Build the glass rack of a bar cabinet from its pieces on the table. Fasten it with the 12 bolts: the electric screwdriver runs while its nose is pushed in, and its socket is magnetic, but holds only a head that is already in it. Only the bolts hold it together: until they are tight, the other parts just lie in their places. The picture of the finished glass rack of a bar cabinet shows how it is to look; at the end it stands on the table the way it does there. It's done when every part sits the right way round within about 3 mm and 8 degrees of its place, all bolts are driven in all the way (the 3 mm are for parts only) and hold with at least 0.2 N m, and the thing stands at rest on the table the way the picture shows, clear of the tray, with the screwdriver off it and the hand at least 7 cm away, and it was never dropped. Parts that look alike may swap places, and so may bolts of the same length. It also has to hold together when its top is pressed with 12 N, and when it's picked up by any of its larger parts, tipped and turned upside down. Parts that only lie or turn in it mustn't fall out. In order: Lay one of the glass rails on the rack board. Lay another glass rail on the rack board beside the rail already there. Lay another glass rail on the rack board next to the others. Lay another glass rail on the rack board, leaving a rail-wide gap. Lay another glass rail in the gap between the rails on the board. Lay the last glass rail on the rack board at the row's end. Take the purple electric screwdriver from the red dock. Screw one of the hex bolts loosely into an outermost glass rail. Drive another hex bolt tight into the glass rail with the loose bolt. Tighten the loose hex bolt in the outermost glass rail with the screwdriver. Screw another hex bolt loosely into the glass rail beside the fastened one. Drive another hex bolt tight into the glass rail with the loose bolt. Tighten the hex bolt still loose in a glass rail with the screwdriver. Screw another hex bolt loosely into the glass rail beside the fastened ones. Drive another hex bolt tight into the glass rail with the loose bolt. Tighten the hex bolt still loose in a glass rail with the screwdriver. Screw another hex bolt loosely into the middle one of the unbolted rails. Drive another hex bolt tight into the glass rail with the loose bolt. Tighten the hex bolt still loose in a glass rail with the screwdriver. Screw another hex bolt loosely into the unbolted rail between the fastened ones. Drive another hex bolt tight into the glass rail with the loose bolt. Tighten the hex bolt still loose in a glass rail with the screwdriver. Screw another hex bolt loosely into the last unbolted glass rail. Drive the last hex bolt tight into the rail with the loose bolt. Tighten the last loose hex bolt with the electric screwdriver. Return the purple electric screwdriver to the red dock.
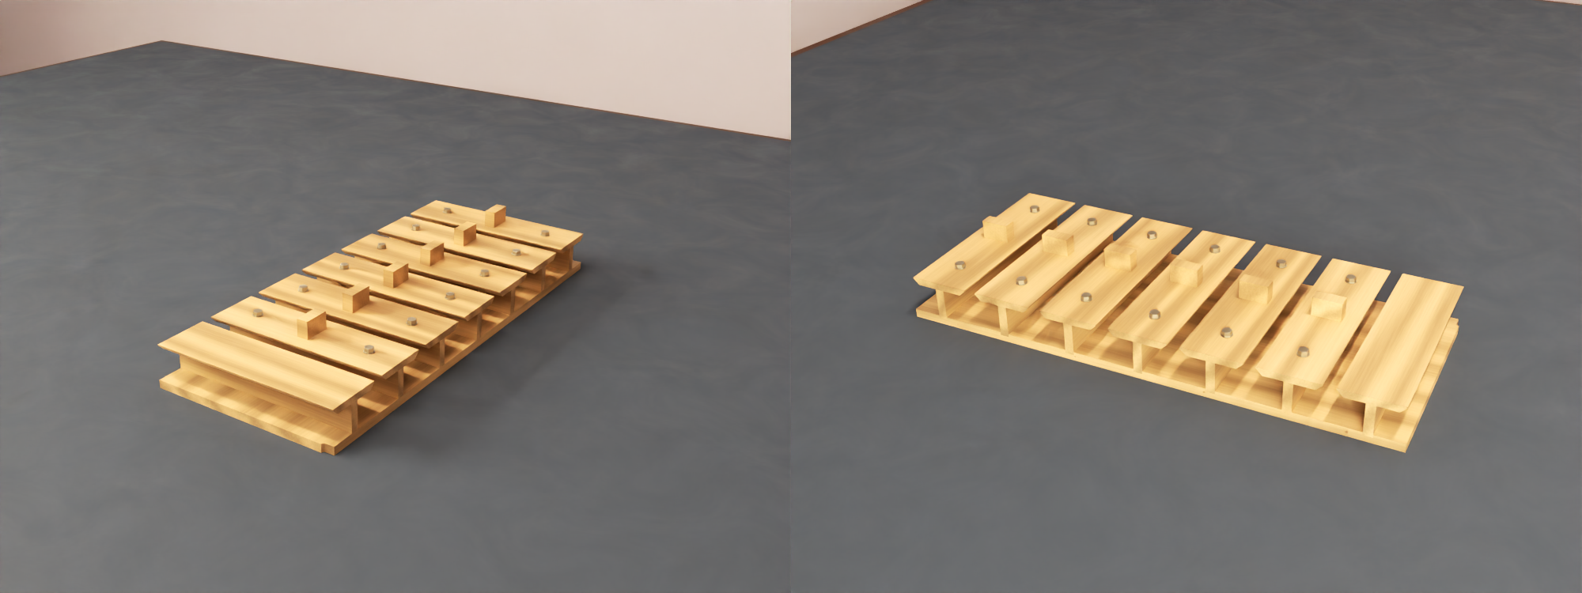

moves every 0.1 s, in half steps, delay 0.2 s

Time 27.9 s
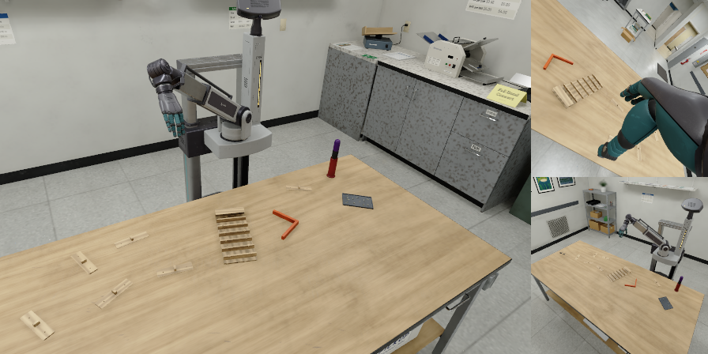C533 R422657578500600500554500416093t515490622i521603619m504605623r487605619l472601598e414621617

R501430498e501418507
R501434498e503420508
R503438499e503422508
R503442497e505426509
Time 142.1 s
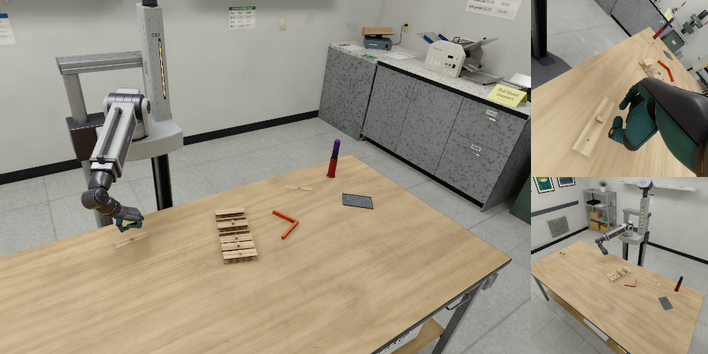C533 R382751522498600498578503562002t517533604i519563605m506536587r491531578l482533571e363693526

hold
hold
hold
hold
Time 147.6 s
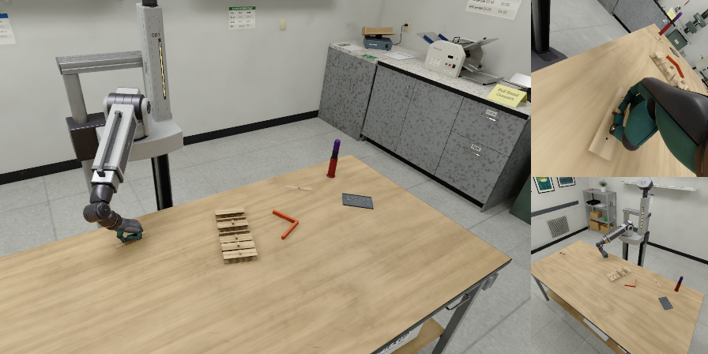C533 R381763522498600498578503562000t518537603i520557604m506534582r491530573l483531565e363702526

Rr500500496
Rm500500497
Rr500500497
Rm500500498
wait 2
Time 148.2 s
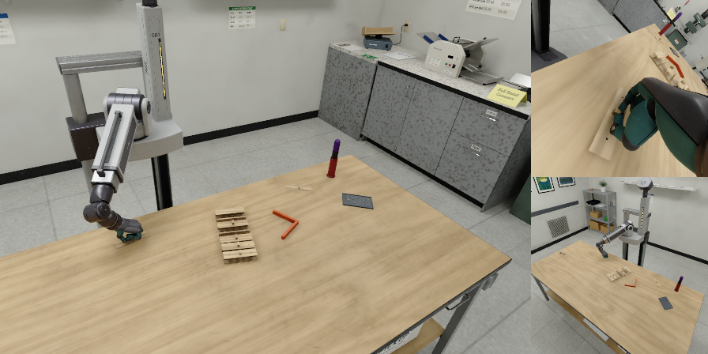C533 R381763522498600498578503562000t518537604i519556604m507533576r492529568l483531561e363702526

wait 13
R501496498
R503476499
R509454499
R532440500498502504500
R560440501498504506500
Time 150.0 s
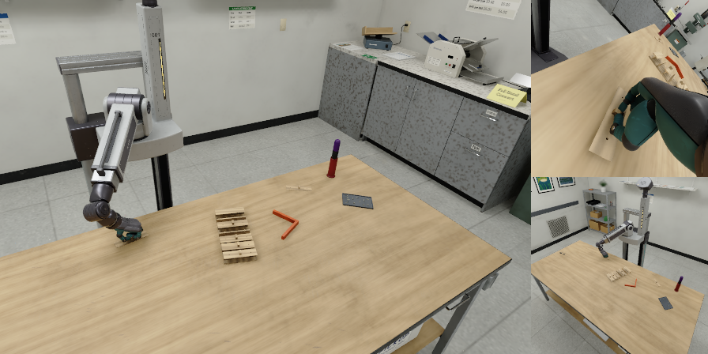C533 R382759522498600498578503562000t518537604i519556604m507533576r492529568l483531561e363697526

R584464502498504506500
R597488501498506506500
R602500505496508505500
R601502512497508503500
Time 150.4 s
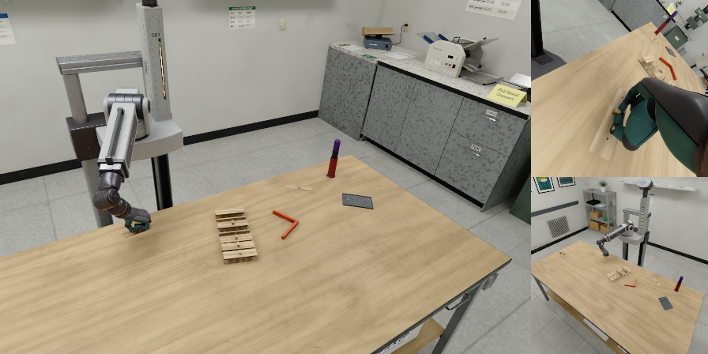C533 R396749523493600496579508560000t518538604i519556604m507533576r492529568l483531561e378689528

R602500516497510501500
R600500520496512500500
R599502522496512498500
R600502520499512497500
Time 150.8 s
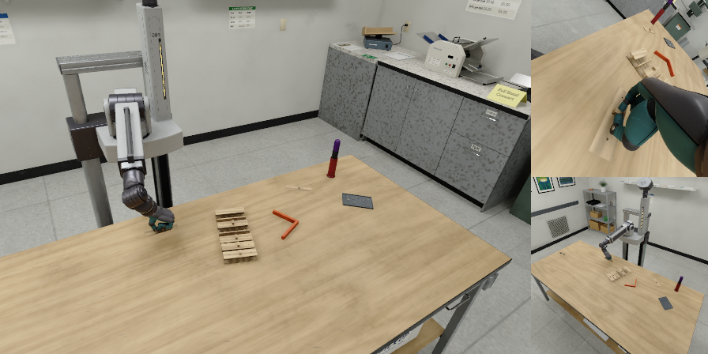C533 R418749526489599494583513555000t518538604i519556604m507533576r492529568l483531561e396689534

R600500515499514497500
R599500513498514495500
R599502513500516494500
R601502512500516494500
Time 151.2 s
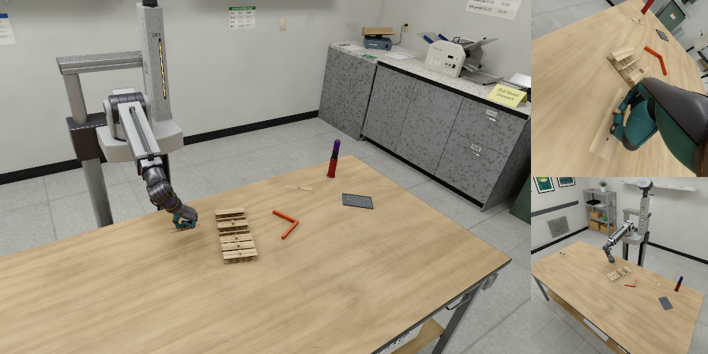C533 R440749530488599493588514546000t518538604i519556604m507533576r492529568l483531561e413689538

R601500512500518494500
R599500511501518492500
R599500511504520491500
R598502510504520491500
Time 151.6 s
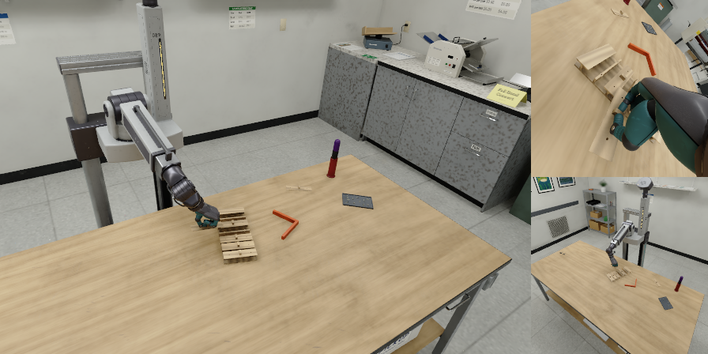C533 R462749534490599495593511535000t518538604i519556604m507533576r492529568l483531561e429690541

R583514508504516491500
R562526506503512493500
R534530501502508494500
R511526500
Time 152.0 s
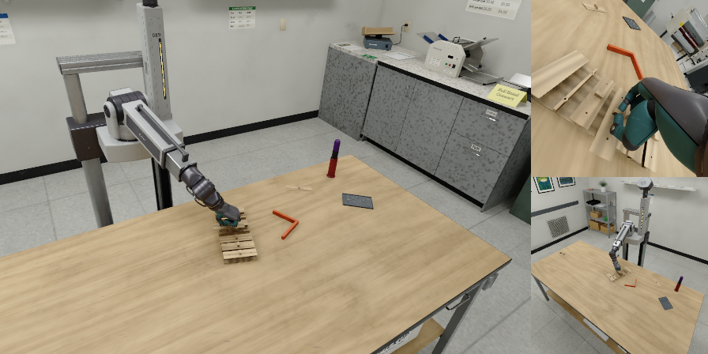C533 R482751536495600499597505523000t518538604i519556604m507533576r492529568l483531561e442693543

R499516497
hold
hold
hold
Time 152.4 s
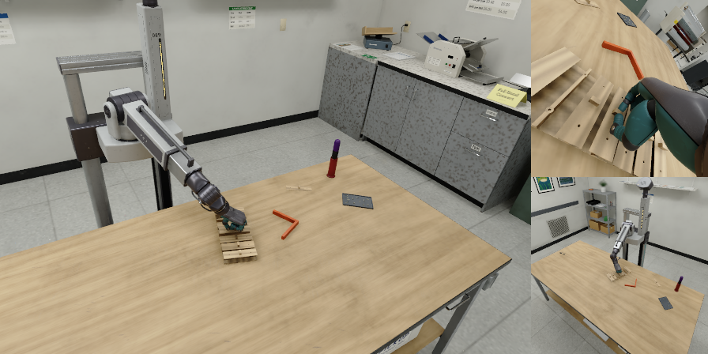C533 R484755537497600499598503520000t518538604i519556604m507533576r492529568l483531561e442697543

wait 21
R500502500
R500502500503500499500
R501502498
R499502497501500498500
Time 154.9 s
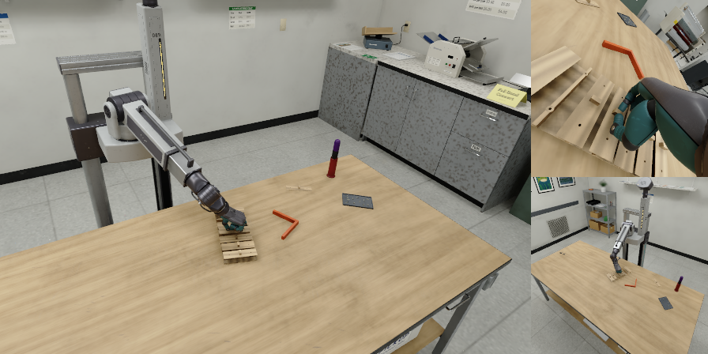C533 R484756537497600500598503520000t518538604i519556604m507533576r492529568l483531561e442697543

R498502499501500498500
R500502500
R501502498503500499500
R499502497
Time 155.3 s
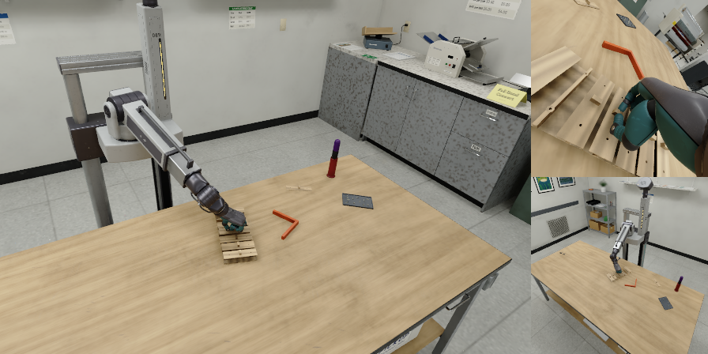C533 R485756537498600501598502520000t518538604i519556604m507533576r492529568l483531561e442698543

R498504499
hold
hold
R499500497
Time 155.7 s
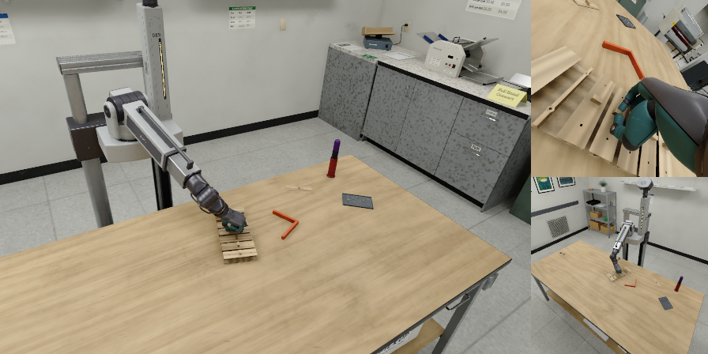C533 R484757537498600502598501520000t518538604i519556604m507533576r492529568l483531561e442699543

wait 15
Rt500502499r500500499
Rt500501500i500499500
Rt500499500i500501500r499500500
Rr499500500
Rt500499500i500501500r500500499
Rt500498500i500501500r500500499
Rt500496501i499503501
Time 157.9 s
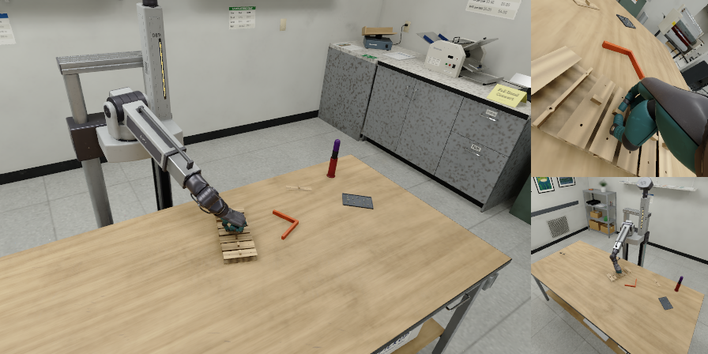C533 R484757537498600502598501520000t518536604i519558604m507533576r492529569l483531561e442699543

Rt500494501i499506501m500501503r500500502l500500502
Rt500497500m499502507r500501503l500500504
Rt500500499i500502500m499502508l500500505
Rm499502507r500501503l500500505
Rm500501503r500501503
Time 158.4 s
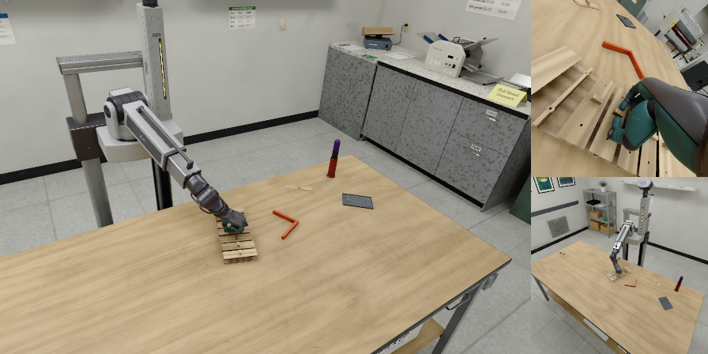C533 R484757537498600502598501520003t518531604i518563605m507534580r492530571l483531564e442699543

R499498497m500501503r500501503
Rr500501503l500501502
R501496498
R501494498r500500502l499502503
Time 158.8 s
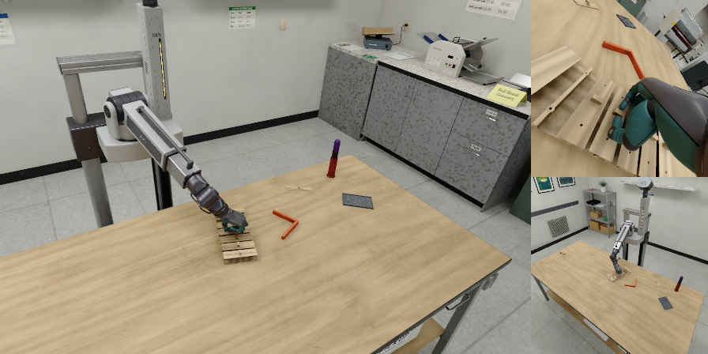C533 R484757537498600502598501520002t518533604i518563605m506536586r492531575l483531568e442698543

R498494499
R498490499
R499488497
R499488497
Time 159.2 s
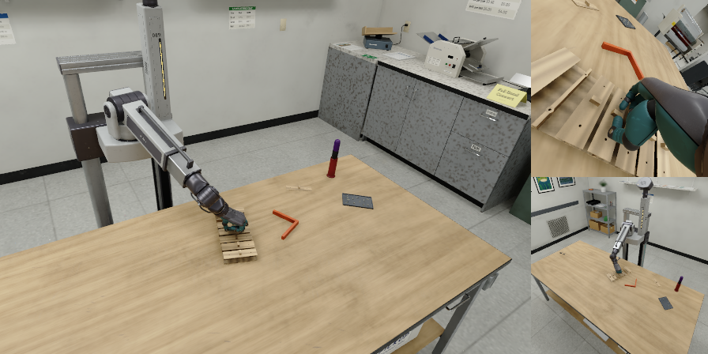C533 R484756537498600502598501520002t518533604i518563605m506536586r492531577l482533570e442697543

R499488497
R501492498
hold
hold
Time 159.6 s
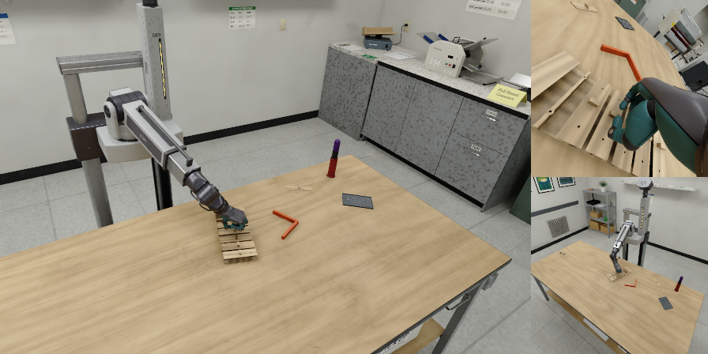C533 R484753537498600502598501520002t518533604i518563605m506536586r492531578l482533571e442695543

hold
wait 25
R498490499
R501470503
R510454513
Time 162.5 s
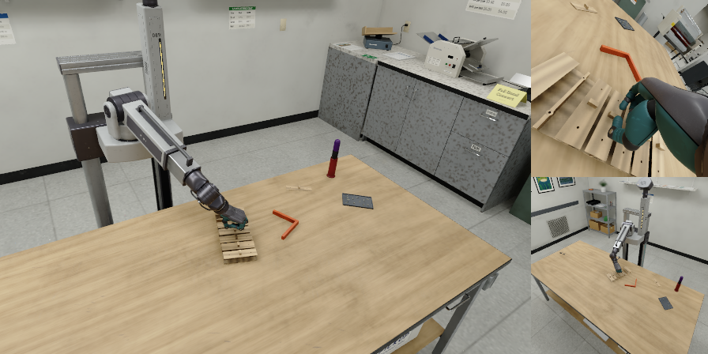C533 R485752537498600502598501520002t518533604i518563605m506536586r492531578l482533571e442694543

R527452533500500504500
R545460553500500506500
R557480567500500506500
R562494571500502506500
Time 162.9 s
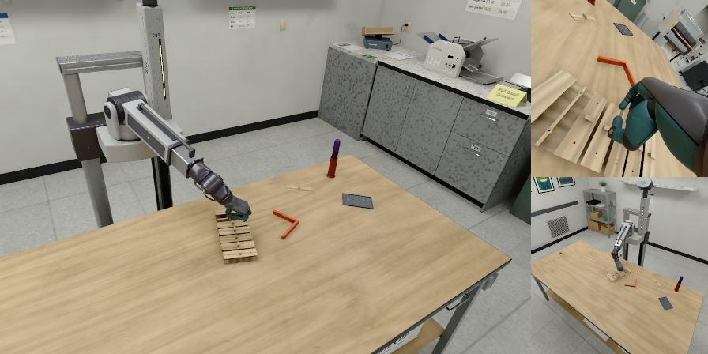C533 R490742544495600501598504520002t518533604i518563605m506536587r492531578l482533571e447686550

R563500574500502506500
R560500575500502504500
R558498574499504502500
R558498574499504502500
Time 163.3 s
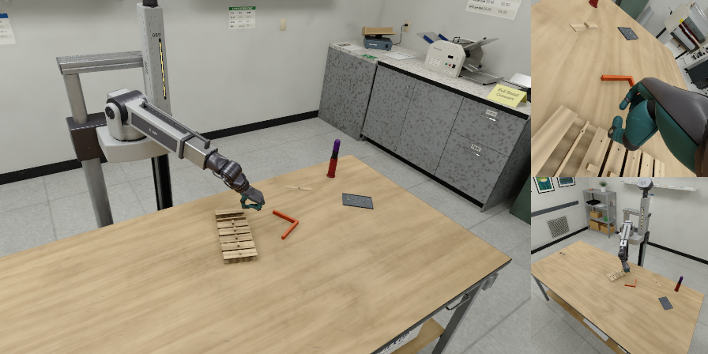C533 R504742561490600500598510519002t518533604i518563605m506536587r492531578l482533571e461684564

R560498575499502502500
R560498575500504500500
R560498575500504500500
R560500575498504499500
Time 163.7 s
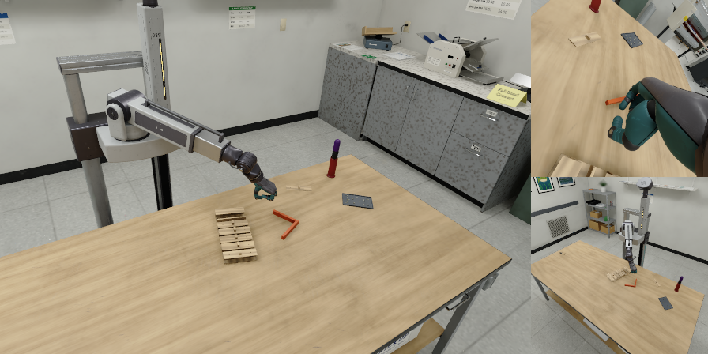C533 R517742578488599499598512516002t518533604i518563605m506536587r492531578l482533571e473684578

R560500575499506497500
R558500574499506497500
R559500572499506497500
R559498572500506496500
